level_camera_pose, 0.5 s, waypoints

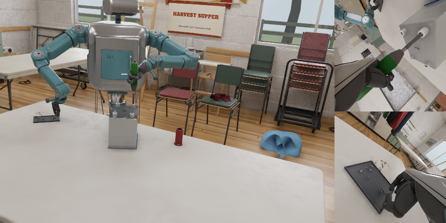R -629 674 1721, -3 100 6, -54 -7 84, 3, tips 17 34 106, 18 61 108, 7 43 74. L -137 369 1504, 10 19 -98, 98 -17 7, 0, tips 18 -62 117, 22 -68 124, 5 -38 120. Base. Camera 1459, 2 33 94, 100 -7 0
R343668680497600506446493584003t500500500i500500500m500500500 L466592626510519402598483507000t500500500i500500500m500500500 B500500500

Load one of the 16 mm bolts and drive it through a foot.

Rm500500499 Lt505484490i499516495m500503498
